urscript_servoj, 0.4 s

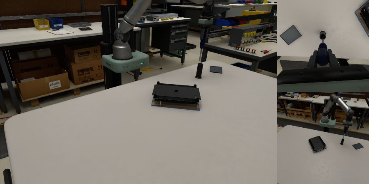R joints -43 30 1 78 -1 72 -142, 452 404 299, 0 0 -100, 12 -99 0, 29. Torso joints 495. Base. Camera 1289 -777 576, -71 53 -46, 60 80 1
servoj([-0.7590, 0.5189, 0.0240, 1.3622, -0.0089, 1.2555, -2.4769])
rq_move(189)
set_torso([0.495])
set_base([0.000, 0.000, 0.0000])

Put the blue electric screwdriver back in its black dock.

servoj([-0.7446, 0.5698, 0.0313, 1.3986, -0.0149, 1.1688, -2.4829])
rq_move(255)
